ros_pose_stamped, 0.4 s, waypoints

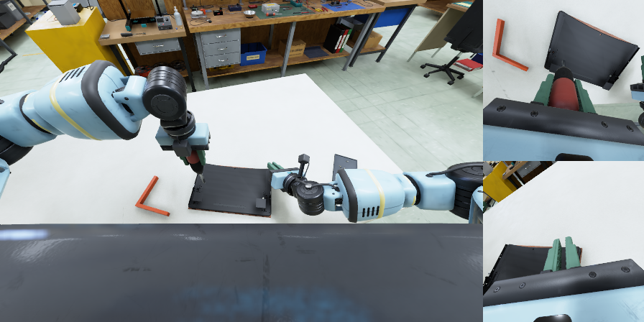R 480 -118 845, 81 33 -49, 25 -94 -24, 9. L 411 133 983, -2 -1 -100, 1 -100 1, 36. Base. Head 0 56. Camera 151 0 1364, 56 0 -83, 0 -100 0
right_pose: {position: {x: 0.4798, y: -0.1175, z: 0.8447}, orientation: {x: -0.861, y: -0.051, z: -0.478, w: 0.166}}
right_gripper: {position: 0.0093}
left_pose: {position: {x: 0.4107, y: 0.1333, z: 0.9825}, orientation: {x: 1.000, y: 0.005, z: -0.008, w: 0.003}}
left_gripper: {position: 0.0362}
base: {forward: 0.0000, left: 0.0000, turn_left: 0.000}
head: {pan: -0.001, tilt: 0.978}

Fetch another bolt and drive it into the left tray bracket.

right_pose: {position: {x: 0.5136, y: -0.1973, z: 0.8391}, orientation: {x: -0.889, y: 0.145, z: -0.419, w: 0.120}}
right_gripper: {position: 0.0096}
left_pose: {position: {x: 0.4068, y: 0.1596, z: 0.9732}, orientation: {x: 0.999, y: -0.054, z: -0.007, w: -0.001}}
left_gripper: {position: 0.0002}
base: {forward: -0.0002, left: 0.0001, turn_left: 0.000}
